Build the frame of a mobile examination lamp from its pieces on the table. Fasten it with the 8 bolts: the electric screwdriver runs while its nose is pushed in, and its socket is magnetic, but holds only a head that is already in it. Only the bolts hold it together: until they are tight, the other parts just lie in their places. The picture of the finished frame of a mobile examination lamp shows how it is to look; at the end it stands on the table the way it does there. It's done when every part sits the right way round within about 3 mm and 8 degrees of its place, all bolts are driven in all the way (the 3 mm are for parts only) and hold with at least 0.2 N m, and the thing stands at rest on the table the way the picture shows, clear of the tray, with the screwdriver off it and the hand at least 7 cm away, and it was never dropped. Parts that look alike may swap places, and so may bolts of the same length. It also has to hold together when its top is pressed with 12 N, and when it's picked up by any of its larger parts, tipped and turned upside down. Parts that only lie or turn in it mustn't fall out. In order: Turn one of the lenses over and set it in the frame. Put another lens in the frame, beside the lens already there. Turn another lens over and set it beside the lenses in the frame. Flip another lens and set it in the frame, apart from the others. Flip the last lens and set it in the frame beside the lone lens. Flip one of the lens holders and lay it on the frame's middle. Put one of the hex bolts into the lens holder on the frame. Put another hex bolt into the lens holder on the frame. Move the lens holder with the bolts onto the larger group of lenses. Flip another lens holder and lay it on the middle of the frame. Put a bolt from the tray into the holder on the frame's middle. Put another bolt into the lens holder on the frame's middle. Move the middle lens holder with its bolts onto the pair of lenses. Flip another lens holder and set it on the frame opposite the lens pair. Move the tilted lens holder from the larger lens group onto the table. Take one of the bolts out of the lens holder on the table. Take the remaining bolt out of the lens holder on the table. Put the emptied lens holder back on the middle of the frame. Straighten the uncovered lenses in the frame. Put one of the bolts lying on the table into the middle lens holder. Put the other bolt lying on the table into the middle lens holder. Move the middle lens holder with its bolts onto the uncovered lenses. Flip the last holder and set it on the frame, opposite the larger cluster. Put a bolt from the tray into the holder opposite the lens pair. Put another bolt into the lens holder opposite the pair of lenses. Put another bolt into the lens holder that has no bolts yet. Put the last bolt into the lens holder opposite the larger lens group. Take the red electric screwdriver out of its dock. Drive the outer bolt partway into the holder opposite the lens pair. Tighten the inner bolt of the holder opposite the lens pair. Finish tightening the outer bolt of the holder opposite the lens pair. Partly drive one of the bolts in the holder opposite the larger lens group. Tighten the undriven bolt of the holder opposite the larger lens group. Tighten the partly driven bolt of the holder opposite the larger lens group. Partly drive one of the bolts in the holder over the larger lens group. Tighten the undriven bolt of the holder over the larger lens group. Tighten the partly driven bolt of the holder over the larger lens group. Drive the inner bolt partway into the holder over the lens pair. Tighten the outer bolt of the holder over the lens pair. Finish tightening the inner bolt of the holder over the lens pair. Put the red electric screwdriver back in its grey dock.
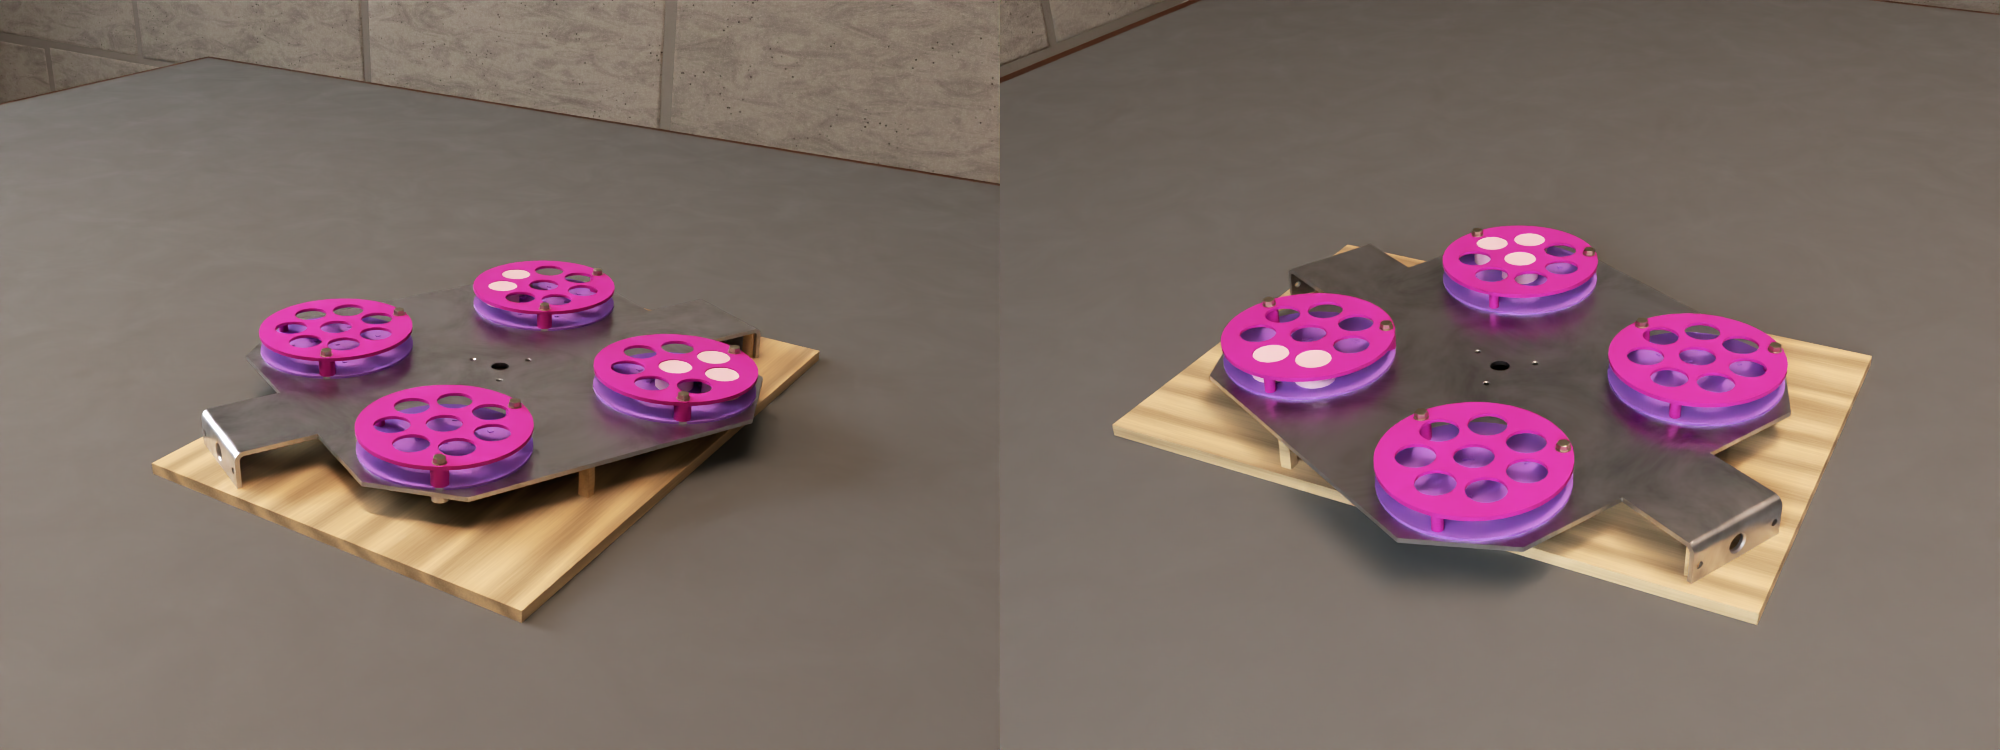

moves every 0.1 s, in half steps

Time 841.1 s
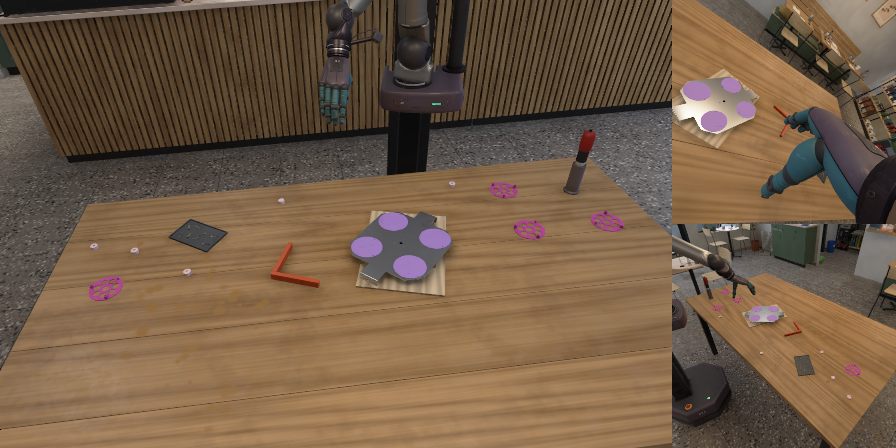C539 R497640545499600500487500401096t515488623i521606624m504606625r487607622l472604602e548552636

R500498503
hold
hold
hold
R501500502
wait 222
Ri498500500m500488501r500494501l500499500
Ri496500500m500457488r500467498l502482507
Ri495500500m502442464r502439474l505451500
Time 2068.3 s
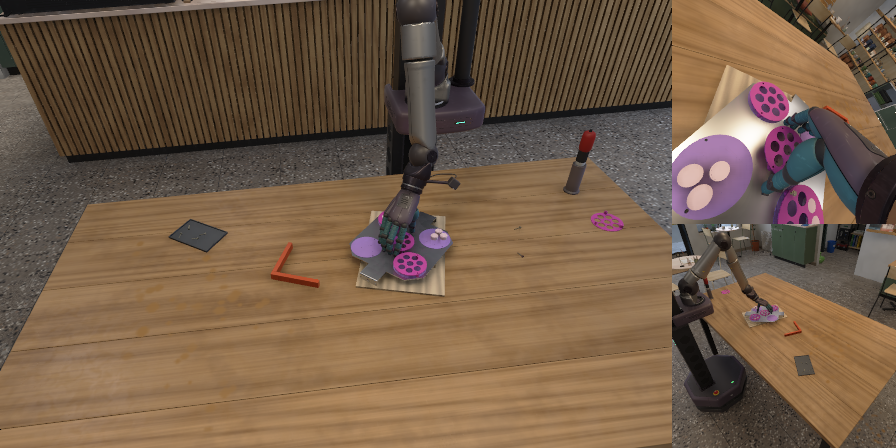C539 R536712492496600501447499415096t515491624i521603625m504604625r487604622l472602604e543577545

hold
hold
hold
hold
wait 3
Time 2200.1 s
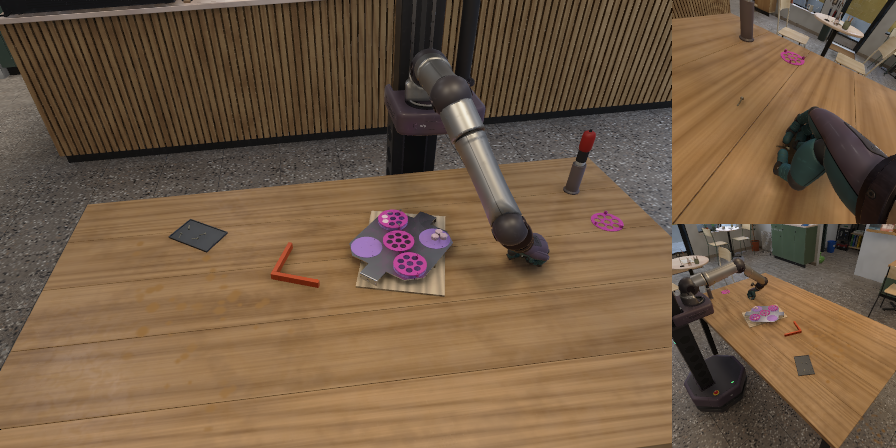C539 R615722483493594533598500522001t518535606i518558608m507543574r490540566l479539559e563621520

Rt500503500i501495500
Ri500495500
Rt499502500
Ri500497500
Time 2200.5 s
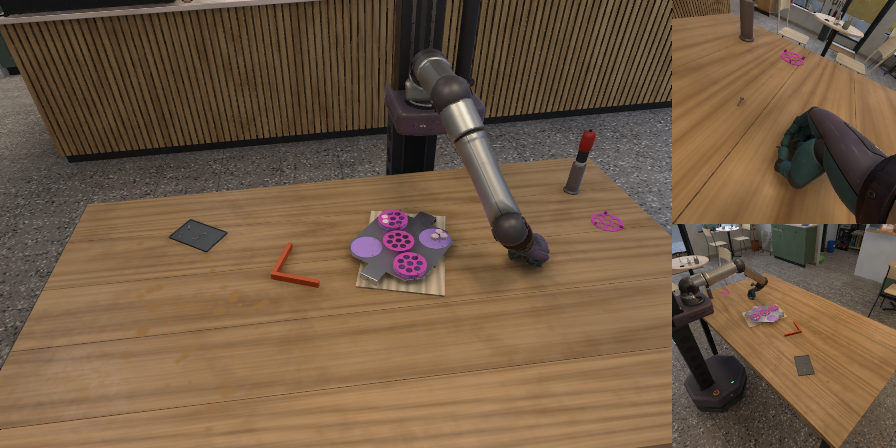C539 R615722483493594533598500522000t518538606i519552608m507543574r490540566l479539559e563621520

Rt500503500
Rt500499500
Rt500501499i500498499m500500499r500500498l500500499
Rm500500497r500500497l500501498
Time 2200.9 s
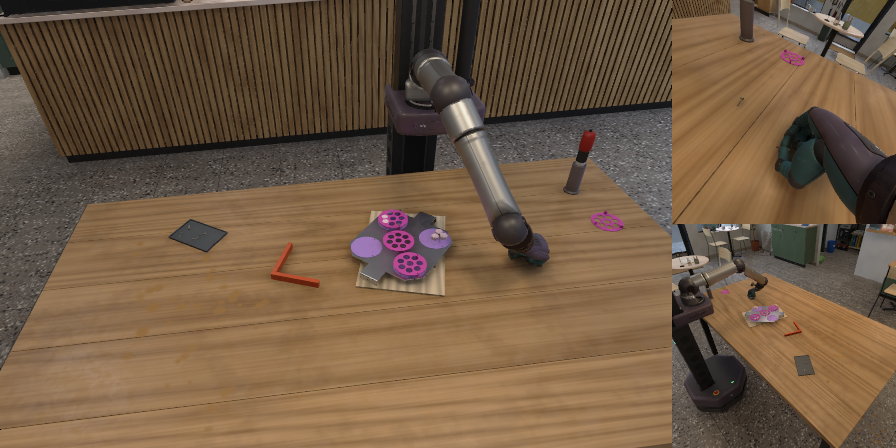C539 R615722483493594533597500522000t518538606i519551608m507543574r490540566l479539559e563621520

Rt500502499r500500497
Rm500500497r500501498l501501498
Rr500501498
hold
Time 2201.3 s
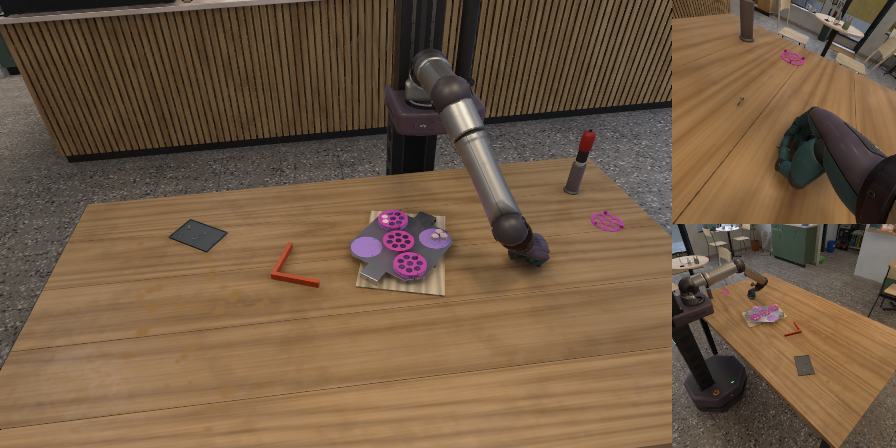C539 R615722483493594533597500522000t518538606i519551608m507544570r490541562l479540556e563621520

R498496501l500500499
R498494501
R498488501
R498484501
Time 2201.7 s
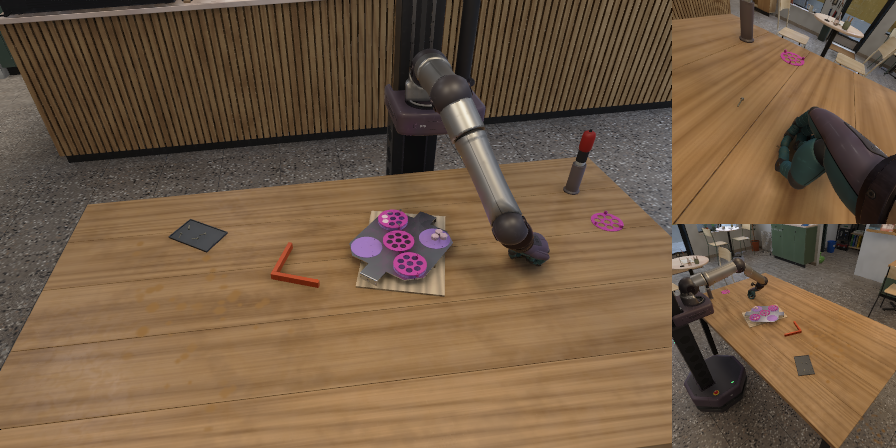C539 R615721483493594533597500522000t518538606i519551608m507544570r490541562l479540556e563621521

R498484501
R498488501
hold
hold
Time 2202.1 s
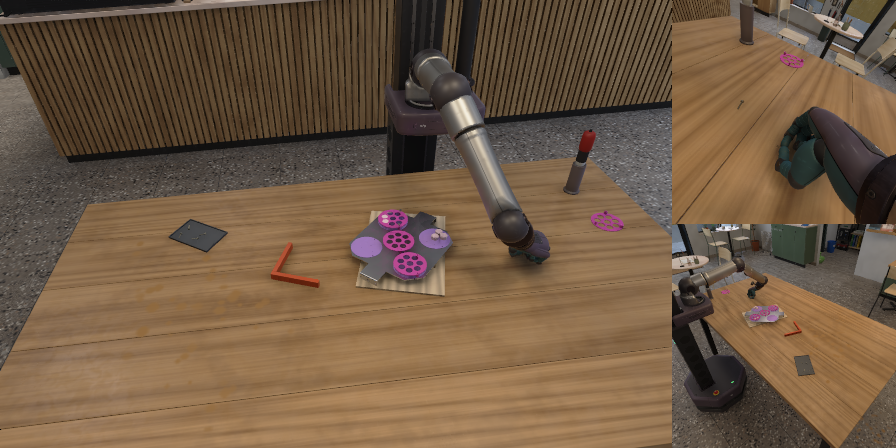C539 R615720483493594533598500522000t518538606i519551608m507544570r490541562l479540556e563620521

hold
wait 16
R500496503t500501500
R500492503
R497486502498500501500r500500501l500499501
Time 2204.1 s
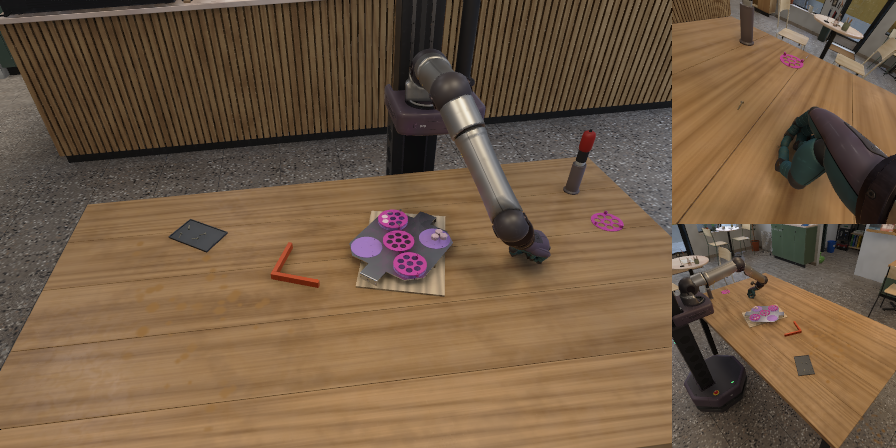C539 R615719483493594533597500522000t518538606i519551608m507544570r490541562l479540556e563619521

R494478502496502505500m499500501
R490474500491504509500
R487468499486508515500l500500501e510438517
R483468497478510521500m500500501r500499501
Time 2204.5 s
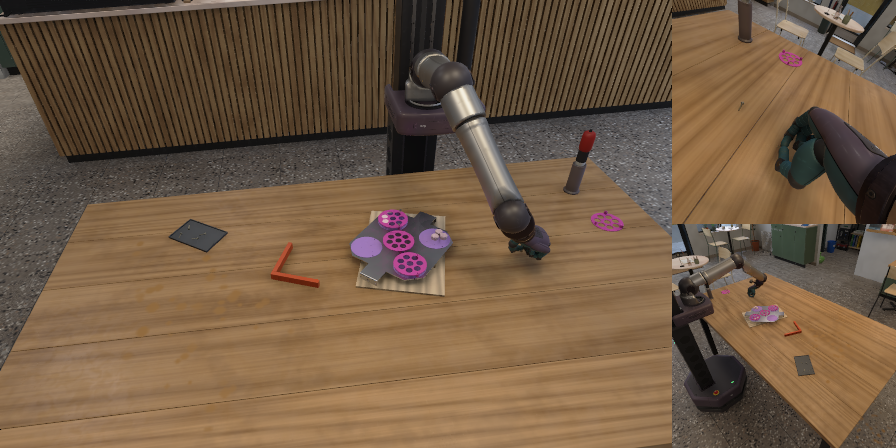C539 R614715483488595529598506520000t518538606i519551608m506543570r490541563l479539557e563614522

R478470496473512527500i500499499
R473474497470514529500m500500501
R470476497467514533500
R469476495465516533500
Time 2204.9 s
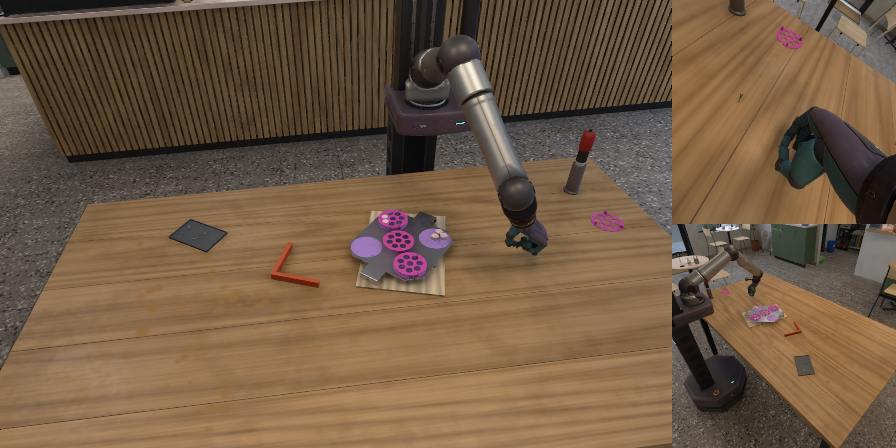C539 R609712482474595515596524510000t518539606i519552608m506543571r490540563l478539557e567600527

R469478495463514531500
R468480496461514531500
R466482497460512529500m500500501
R463482497458510528500
